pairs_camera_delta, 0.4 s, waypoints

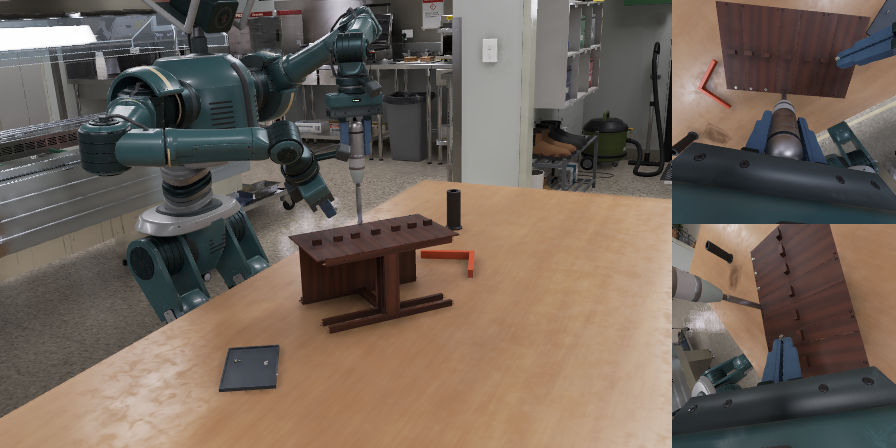R -14 -29 1354, 37 55 75, 36 66 -66, 2. L 43 -156 1438, 6 96 29, -97 12 -21, 34. Base. Camera 595, -5 -95 -29

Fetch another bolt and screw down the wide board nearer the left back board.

R: position x=+45 y=-8 z=+54 rotation rx=-4.7 ry=-15.1 rz=-33.5 grip=-2 | L: position x=+1 y=+5 z=+1 rotation rx=+0.2 ry=+0.0 rz=+0.1 grip=-34 | base forward=+0 left=+0 turn_left=+0.0
